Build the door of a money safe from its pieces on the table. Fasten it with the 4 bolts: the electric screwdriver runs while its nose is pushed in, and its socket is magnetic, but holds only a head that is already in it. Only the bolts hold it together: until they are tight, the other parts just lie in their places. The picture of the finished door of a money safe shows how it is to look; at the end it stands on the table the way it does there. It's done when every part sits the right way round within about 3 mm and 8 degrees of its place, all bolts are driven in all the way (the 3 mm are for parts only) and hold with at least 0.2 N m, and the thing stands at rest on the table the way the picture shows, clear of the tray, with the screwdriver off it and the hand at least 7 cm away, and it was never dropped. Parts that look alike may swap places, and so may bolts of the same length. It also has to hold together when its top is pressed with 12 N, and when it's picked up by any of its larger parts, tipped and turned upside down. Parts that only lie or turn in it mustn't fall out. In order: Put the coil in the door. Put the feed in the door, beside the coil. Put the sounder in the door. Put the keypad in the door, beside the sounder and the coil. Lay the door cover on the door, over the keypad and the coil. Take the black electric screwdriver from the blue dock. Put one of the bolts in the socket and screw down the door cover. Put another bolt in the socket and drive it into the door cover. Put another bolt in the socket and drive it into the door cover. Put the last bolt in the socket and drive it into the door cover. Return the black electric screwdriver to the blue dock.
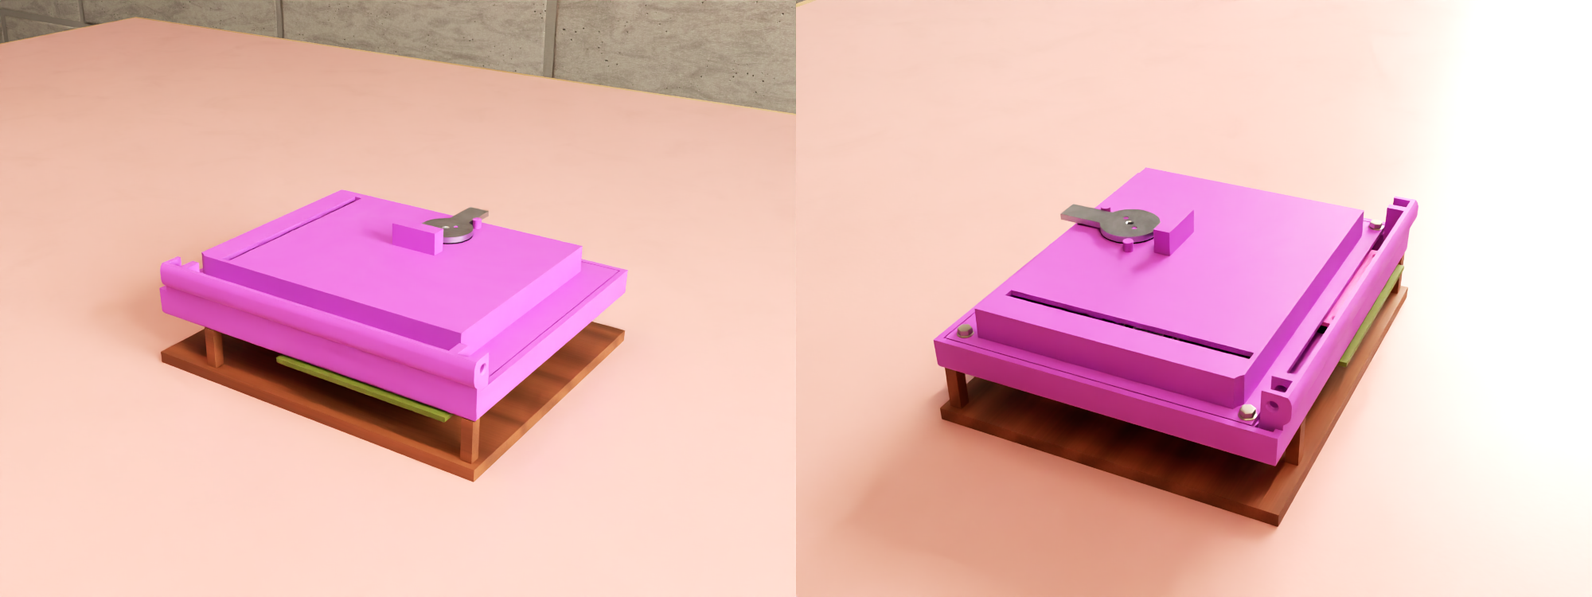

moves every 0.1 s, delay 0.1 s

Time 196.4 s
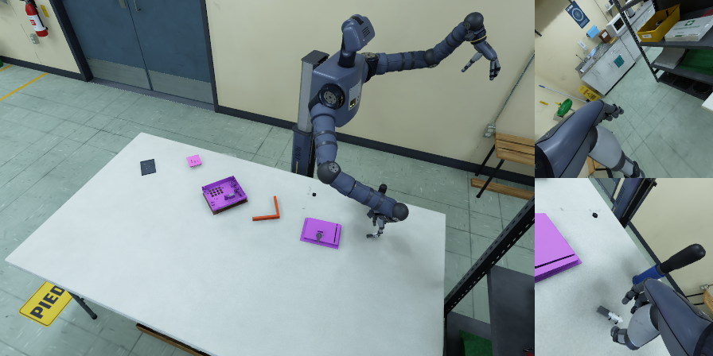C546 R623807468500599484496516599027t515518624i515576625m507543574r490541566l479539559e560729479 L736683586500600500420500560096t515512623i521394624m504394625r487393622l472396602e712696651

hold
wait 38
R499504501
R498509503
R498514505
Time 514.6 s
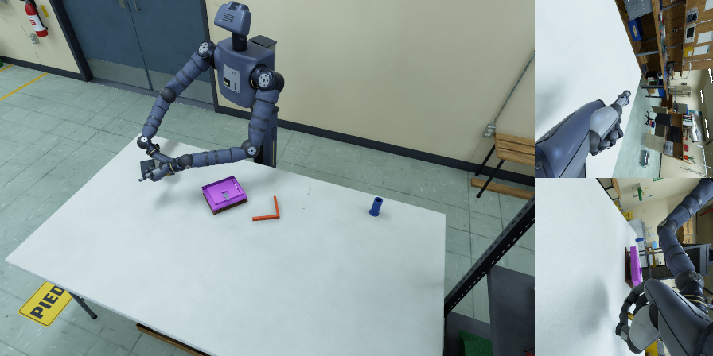C546 R372812559511576436598483497000t518538606i519551608m507545562r490543556l478542551e363750657 L350775536407483532535435568000t565405580i522468567m505471564r488470566l472460573e480768562

R502497501
R500497501
hold
R498499500
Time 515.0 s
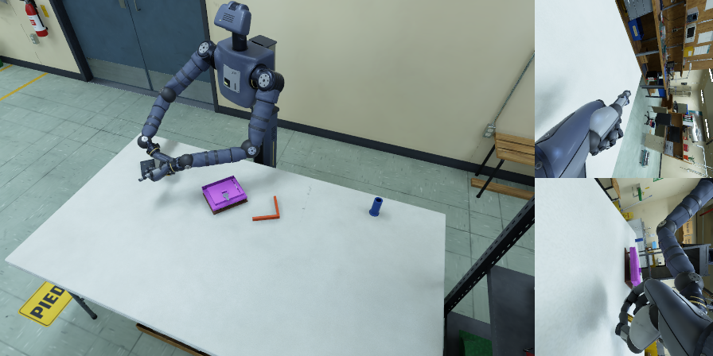C546 R373812559511576436598483497000t518538606i519551608m507545562r490543556l478542551e363749658 L350775536407483532535435567000t565405580i522468567m505471564r488470566l472460573e480768562

hold
R500499499
R501500498501502502500e496497502
R501500498502507507500
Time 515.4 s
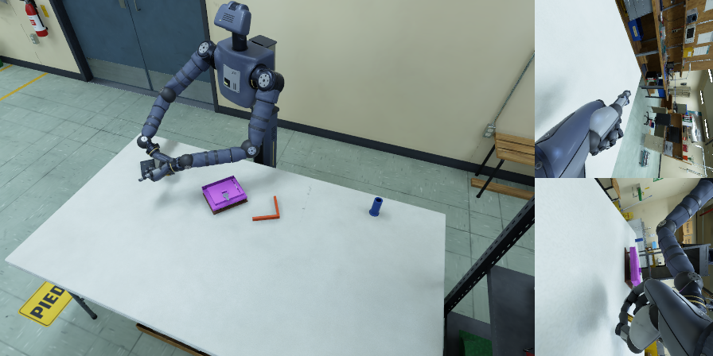C546 R372812559510576436599484495000t518538606i519551608m507545562r490543556l478542551e362749658 L350775536407483532535435568000t565405580i522468567m505471564r488470566l472460573e480768562

R501499499502512510500
R501498500502514512500
R501499500503513512500 L501500501
R501499499503513512500
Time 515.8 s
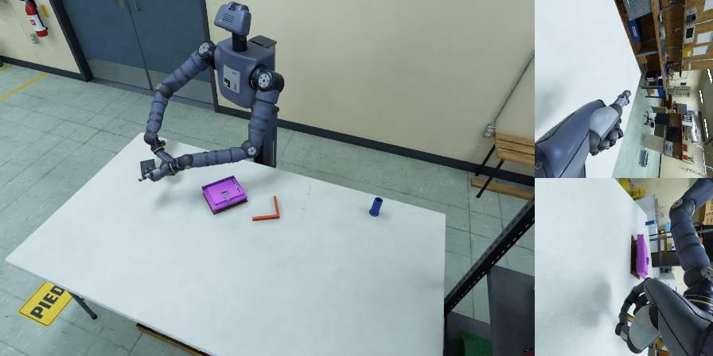C546 R372812559488578439598499479000t518538606i519551608m507545562r490543556l478542551e359747664 L350775536407483532535435568000t565405580i522468567m505471564r488470566l472460573e480768562

R501499499502513512500t498503498e487475495
R501499500502512510500
R501499500502511509500
R502500500502510509500e501499495
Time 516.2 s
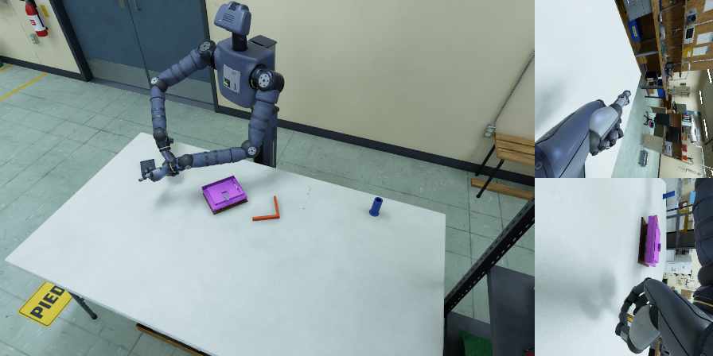C546 R371812559464576446591516462000t518538606i519551607m507545562r490543556l478542551e354737663 L350775536407483532535435568000t565405580i522468566m505471564r488470566l472460573e480768562

R502500499502511510500
R501500499503513511500
R500500499502513512500
R500500499502513512500i501496497
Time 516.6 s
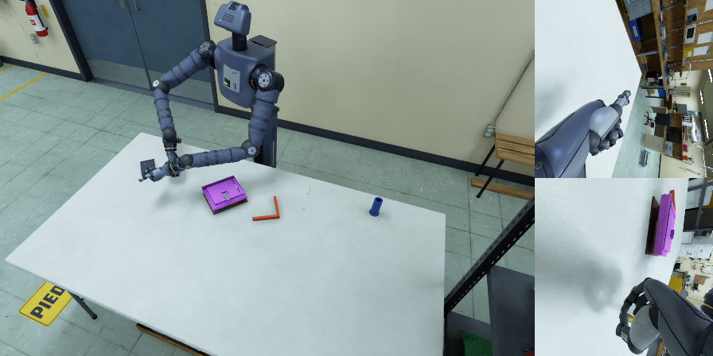C546 R371812559444571457580530448000t517537606i519551607m507545562r490543556l478542551e356740661 L350775536407483532535435567000t565405580i522468566m505471564r488470566l472460573e480768562

R500500499503514513500
R501500499503514513500t501505498i501498499m500500501
R501500499502513512500
R500500499502513512500i500497499
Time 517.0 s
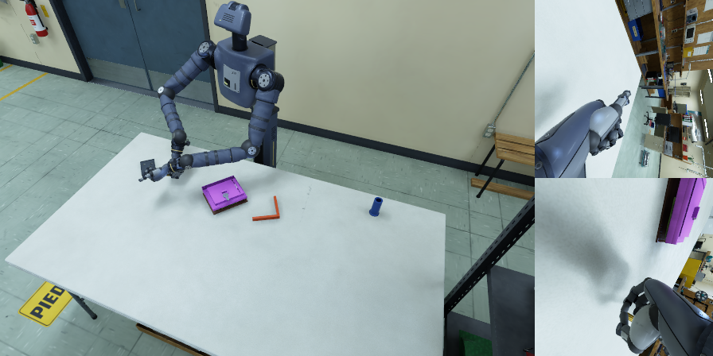C546 R370812559425561473561546435000t518539606i520549606m507545563r490543556l478542551e362748658 L350776536407483532535435568000t565405580i522468566m505471564r488470566l472460573e480768562

R501501499503513513500
R501501499502510510500m500500499
hold
hold
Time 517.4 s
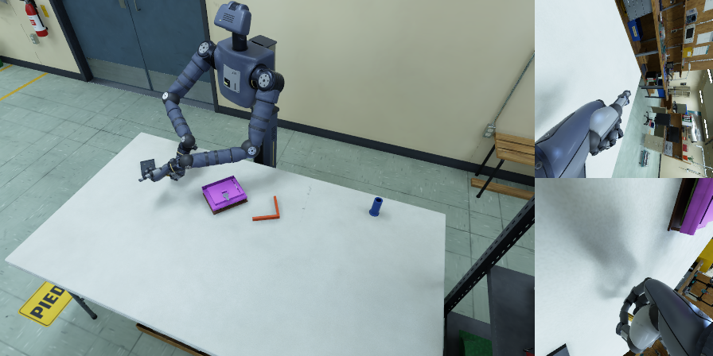C546 R370812559414549488542555428000t518539606i520550607m507545563r490543556l478542551e369752651 L350775536407483532535435568000t565405580i522468566m505471564r488470566l472460573e480768562

hold
R500499500
hold
hold
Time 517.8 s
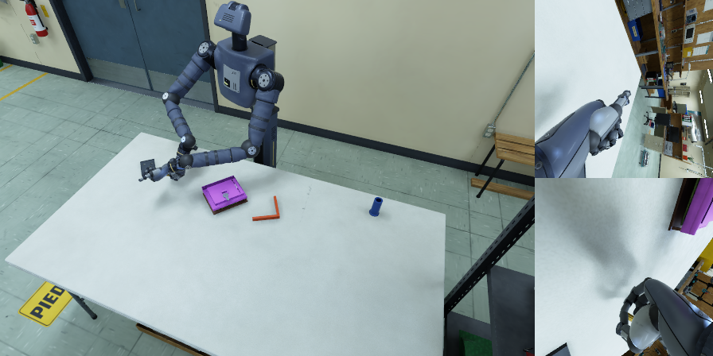C546 R370812559414549488542555428000t518539606i520549607m507545562r490543556l478542551e369753650 L350775536407483532535435568000t565405580i522468566m505471564r488470566l472460573e480768562

hold
R499500501
R499501502
R500502503
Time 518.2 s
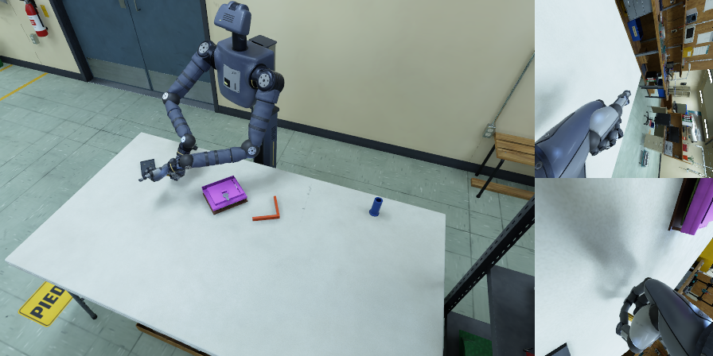C546 R370812559414549487542555428000t518539606i520550607m507545562r490543556l478542551e369753651 L350776536407483532535435568000t565405580i522468566m505471564r488470566l472460573e480768562

R500503504
R500504504
R500505504
R500504504
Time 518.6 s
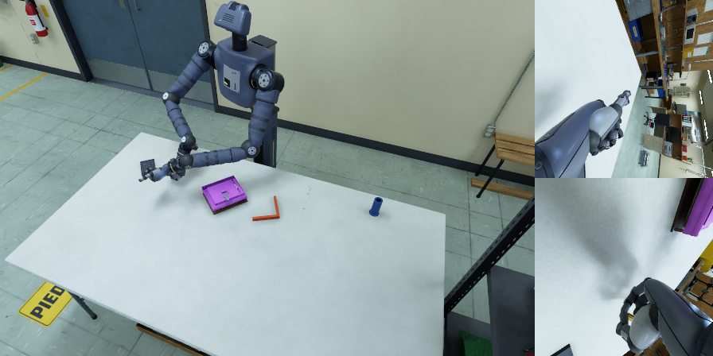C546 R370813561414549487542555428000t518539606i520550607m507545562r490543556l478542551e369753652 L350776536407483532535435568000t565405580i522468566m505471564r488470566l472460573e480768562

R501504505
R502503503
hold
R500500500
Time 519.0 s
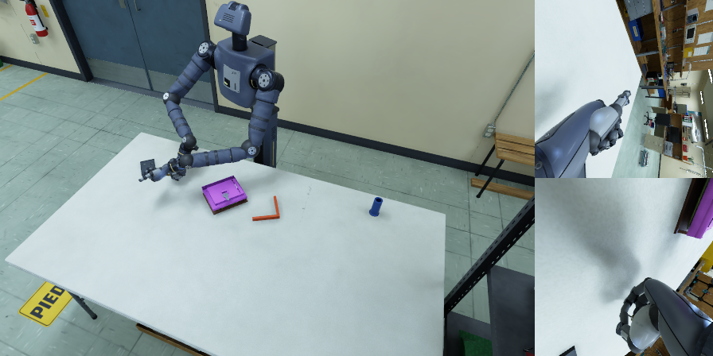C546 R370815562414549488542555428000t518539606i520550607m507545562r490543556l478542551e369754653 L350776536407483532535435567000t565405580i522468566m505471564r488470566l472460573e480768562

hold
R500500501
hold
hold
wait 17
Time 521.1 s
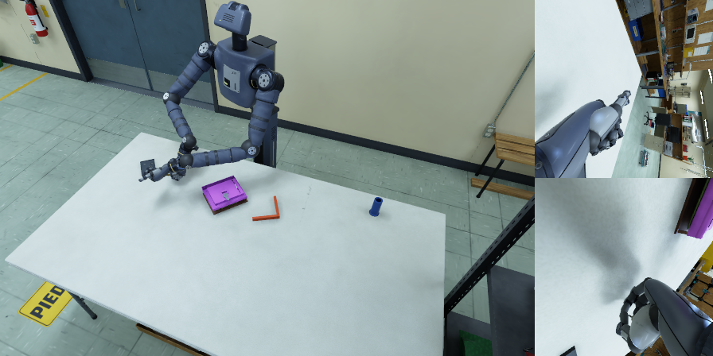C546 R370815562414549488542555428000t518539606i520550607m507545562r490543556l478542551e369754653 L350776536407483532535435567000t565405580i522468566m505471564r488470566l472460573e480768562

hold
hold
hold
hold
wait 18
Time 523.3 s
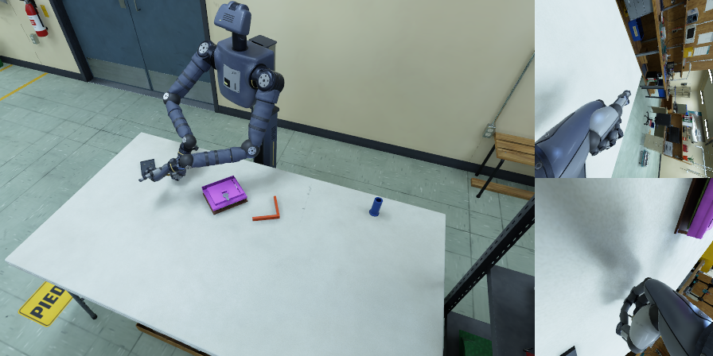C546 R370815562414549488542555428000t518539606i520550607m507545562r490543556l478542551e369754653 L350776536407483532535435567000t565405580i522468566m505471564r488470565l472460573e480768562

hold
hold
hold
hold
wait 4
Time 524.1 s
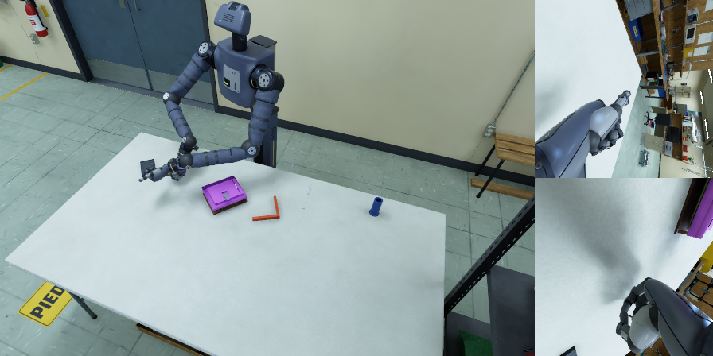C546 R370815562414549488542555428000t518539606i520550607m507545562r490543556l478542551e369754653 L350776536407483532535435567000t565405580i522468566m505471564r488470565l472460573e480768562

hold
hold
hold
hold
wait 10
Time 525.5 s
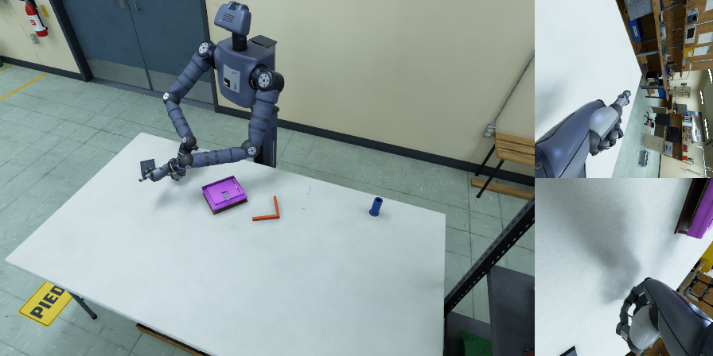C546 R370815562414549488542555428000t518539606i520550607m507545562r490543556l478542551e369754653 L350776536407483532535435567000t565405580i522468566m505471564r488470565l472460573e480768562

hold
hold
hold
hold
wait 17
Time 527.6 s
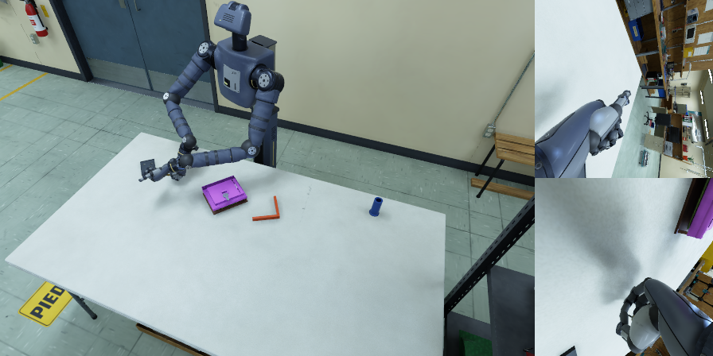C546 R370815562414549488542555428000t518539606i520550607m507545562r490543556l478542551e369754653 L350776536407483532535435567000t565405580i522468566m505471564r488470565l472460573e480768562

hold
hold
hold
hold
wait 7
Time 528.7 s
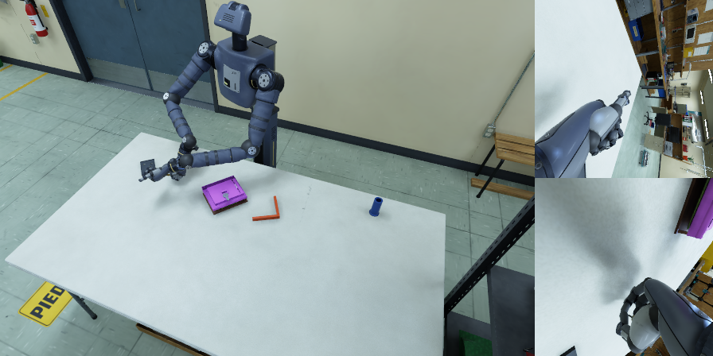C546 R370815562414549488542555428000t518539606i520550607m507545562r490543556l478542551e369754653 L350776536407483532535435567000t565405580i522468566m505471564r488470565l472460573e480768562

hold
hold
hold
hold
hold
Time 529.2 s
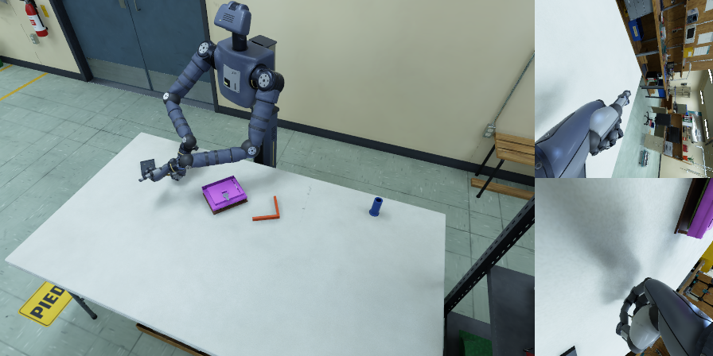C546 R370815562414549488542555428000t518539606i520550607m507545562r490543556l478542551e369754653 L350776536407483532535435567000t565405580i522468566m505471564r488470565l472460573e480768562

hold
hold
hold
hold
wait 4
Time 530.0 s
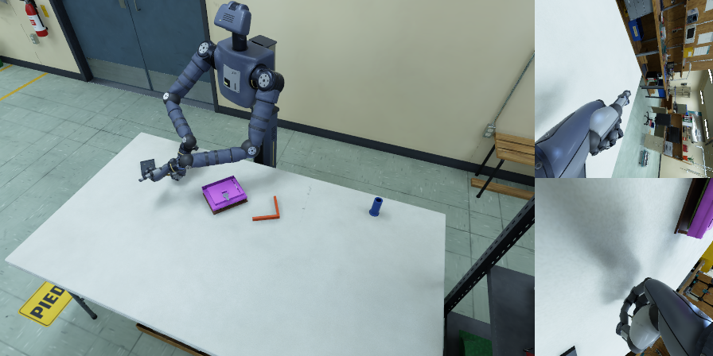C546 R370815562414549488542555428000t518539606i520550607m507545562r490543556l478542551e369754653 L350776536407483532535435567000t565405580i522468566m505471564r488470565l472460573e480768562

hold
hold
hold
hold
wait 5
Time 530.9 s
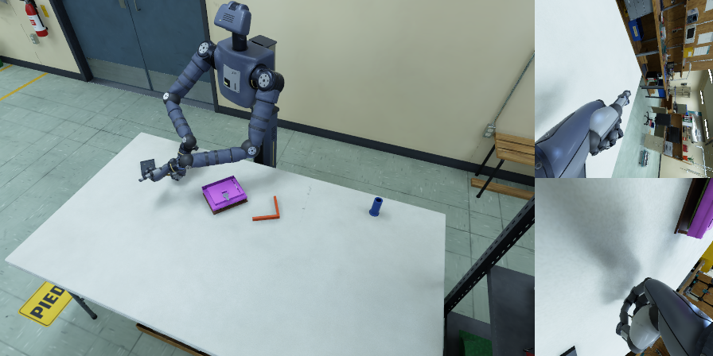C546 R370815562414549488542555428000t518539606i520550607m507545562r490543556l478542551e369754653 L350776536407483532535435567000t565405580i522468566m505471564r488470565l472460573e480768562

hold
hold
hold
L500499500
L499494496
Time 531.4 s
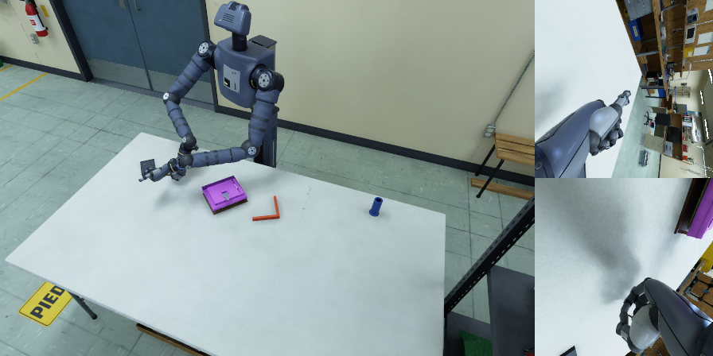C546 R370815562414549488542555428000t518539606i520550607m507545562r490543556l478542551e369754653 L350776536407483532535435567000t565405580i522468566m505471564r488470565l472460573e480768562

L498487490
L501478484499500500500
L506471481498500500500
L517466485498499501500
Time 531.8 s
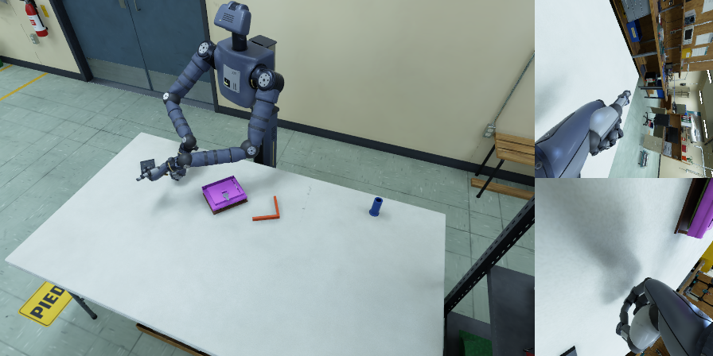C546 R370815562414549488542555428000t518539606i520550607m507545562r490543556l478542551e369754653 L351767530407483532535436568000t565405580i522468566m505471564r488470565l472460573e480765557

L528463492497498501500
L536464496496498502500
L540464497495498503500
R504499503499500499500 L545471497494498502500
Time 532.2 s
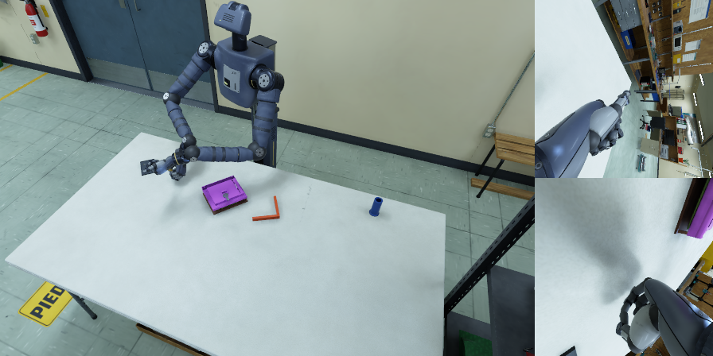C546 R370815562414549488542555428000t518539606i520550607m507545562r490543556l478542551e369754653 L363753527406482530535440572000t565405580i522468566m505471564r488470565l472460573e488767557

R509497506498500497500 L548478496493498502500e544504497
R513490502496500493500 L550485497493497503500
R516483493493500491500 L551490498493497503500
R522480485491500487500 L547494500493498503500e548498503
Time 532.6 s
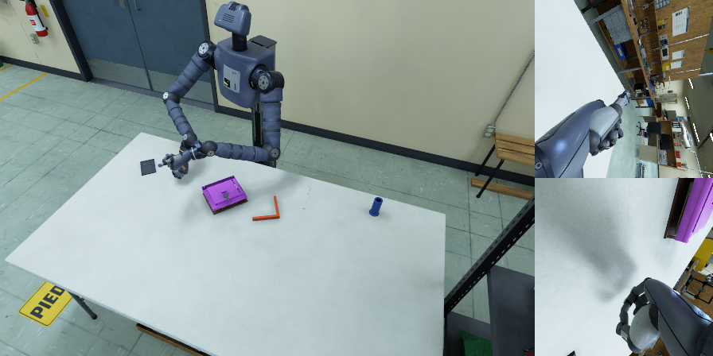C546 R375812563417554485546549425000t518539606i520550607m507545562r490543556l478542551e368754655 L384745525406481528533449579000t565405580i522468566m505471564r488470565l472460573e506770557

R529480479489500483500 L540496501493498502500
R534482475488500480500t500503499i500499499m500500502r500499501l500500501e505502494 L536496500494498501500
R537486474488500478500t500499500i499504500m500499507r500498504l501499503 L534495500494498501500r500499495
R538488475489499478500t500496501i499509501m500497508r500499506l501498507 L537496501493498501500
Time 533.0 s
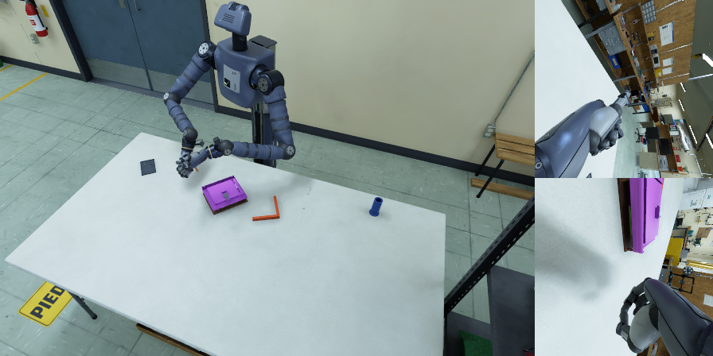C546 R388805552434571475555522419000t517539606i519550607m507545564r490543557l478541552e369755654 L402743525405482526532458585000t565405580i522468566m505471564r488470565l472460573e524769559

R537489478492499479500i499508501m499499508r500498508l500499504 L540496502492498501500
R532488481494499482500 L538496502492498501500
R526490485496498485500m500501503l500500502 L533496501493498500500
R527492486498498485500r500500502l500500502 L534497501492497500500l500501498
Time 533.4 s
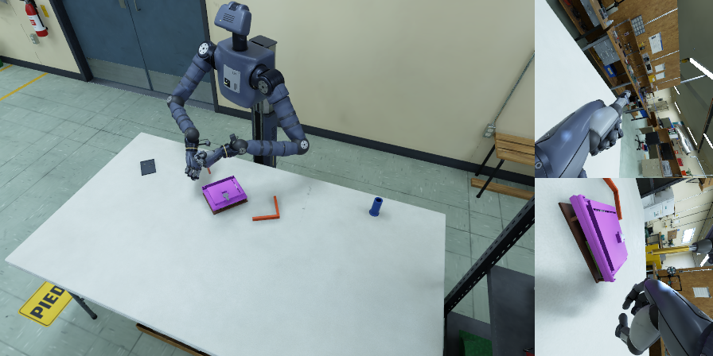C546 R404800542457583465558496419000t518535607i518559608m506543573r490540565l478540556e374758650 L418741525405483525529469590000t565405580i522468566m505471564r488470565l472460573e541764563

R532492485500497484500r500500501 L539497501491497500500
R532493487501497485500m500500501l500500501 L538498502491497499500
R529495489502497487500 L534499502492497499500l500500497
R532498490505496486500 L534507502491497499500
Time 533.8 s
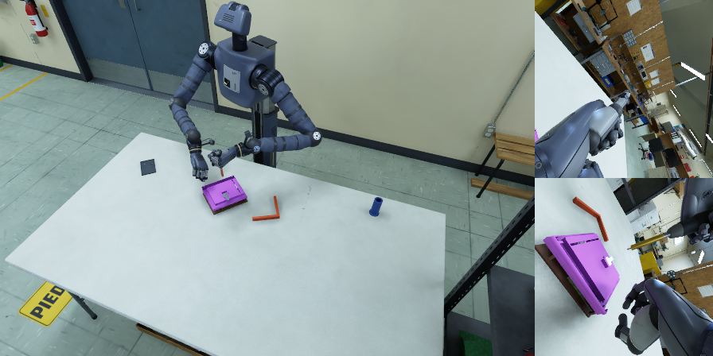C546 R418798536478591464559483421001t518535607i518559608m507543574r490540566l478540559e378758644 L434741525403487522525481595000t565405580i522468566m505471563r488470565l472460573e556757569

R537499489507494485500 L537515503490497499500
R540499488508493485500l501499501 L538525502489496499500
R541499488509493485500e516486471 L535532501490496498500
R534499491509494488500e511482474 L527534501492497498500
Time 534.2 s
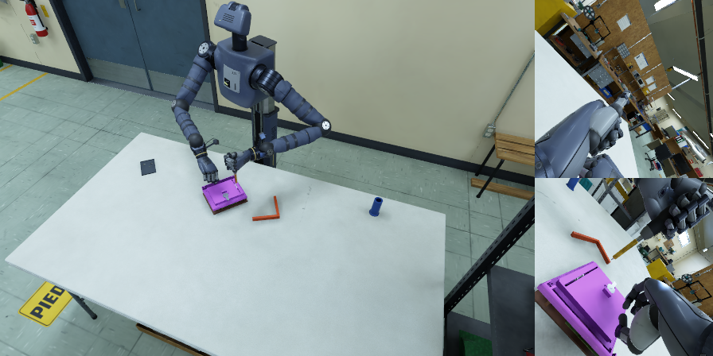C546 R438797531505597475562477425001t518535607i518559608m506543574r490540566l479539560e385753632 L452751526402493518518496598000t565405580i522468566m505471563r488470565l472460572e570748582

R523499495506496492500e506484481 L519530502494498499500
R511499498503498495500 L510523502
L503517501499500499500e497506505
L500510500
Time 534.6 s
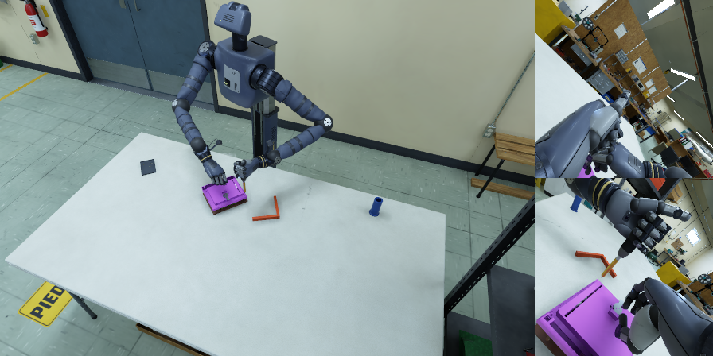C546 R445797529514597481563477426001t518535607i518559608m506543574r490540566l479539560e387749626 L457761526402494517517502599000t565405580i522468566m505471563r488470565l472460572e571748586

hold
L500500500
hold
hold
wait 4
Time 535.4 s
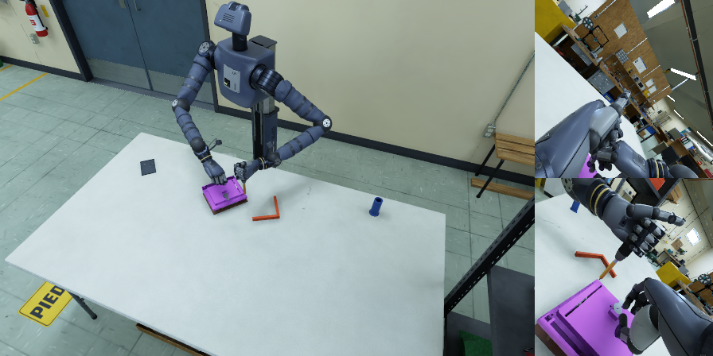C546 R444797529514597481563477426001t518535607i518559608m506543574r490540566l479539560e387749626 L457763526402495517517502599000t565405580i522468566m505471563r488470565l472460572e571750587

hold
hold
hold
hold
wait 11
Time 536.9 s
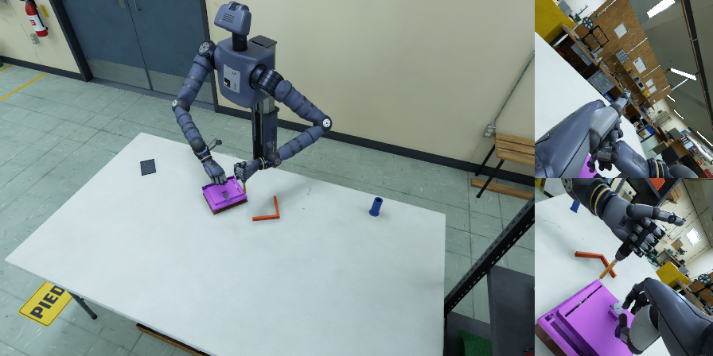C546 R444797529514597481563477426001t518535607i518559608m506543574r490540566l479539560e387749626 L457763526402495517517502599000t565405580i522468566m505471563r488470565l472460572e571750587

hold
hold
hold
hold
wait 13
